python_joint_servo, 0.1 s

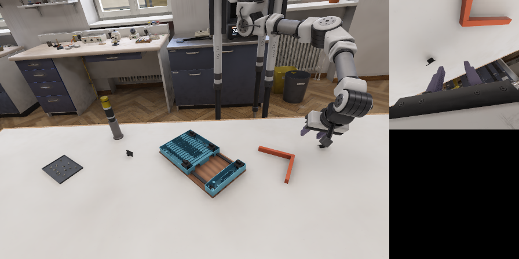R joints -44 92 111 61 66 102 -2, 748 157 88, -53 -6 -85, -16 -97 17, 46. Torso joints 660. Base. Camera 1367 -194 573, -81 -9 -58, -5 100 -8
arm.servo_j([-0.768, 1.601, 1.938, 1.068, 1.157, 1.788, -0.038])
arm.gripper.move(0.046)
torso.move(0.660)
base.move(0.000, 0.000, 0.000)

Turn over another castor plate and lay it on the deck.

arm.servo_j([-0.773, 1.589, 1.989, 0.962, 1.161, 1.836, -0.113])
